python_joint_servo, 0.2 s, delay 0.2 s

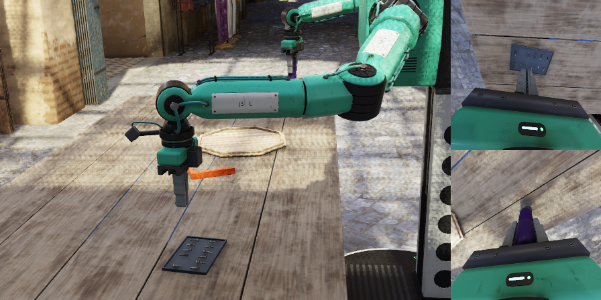R joints 77 98 -86 120 -94 81 -137, 382 -530 177, 0 -1 -100, -35 -94 1, 33. L joints 45 69 -35 62 71 -93 158, 548 729 137, 0 0 -100, -14 -99 0, 2. Torso joints 634. Base. Camera 268 1773 589, 17 -94 -31, -99 -16 -5
right.servo_j([1.343, 1.712, -1.505, 2.099, -1.635, 1.418, -2.392])
right.gripper.move(0.033)
left.servo_j([0.782, 1.197, -0.615, 1.085, 1.242, -1.618, 2.755])
left.gripper.move(0.002)
torso.move(0.634)
base.move(0.000, 0.000, 0.000)

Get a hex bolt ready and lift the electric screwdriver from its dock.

right.servo_j([1.341, 1.712, -1.511, 2.096, -1.633, 1.408, -2.395])
right.gripper.move(0.023)
left.servo_j([0.913, 1.221, -0.596, 1.181, 1.268, -1.813, 2.787])
left.gripper.move(0.000)
torso.move(0.636)
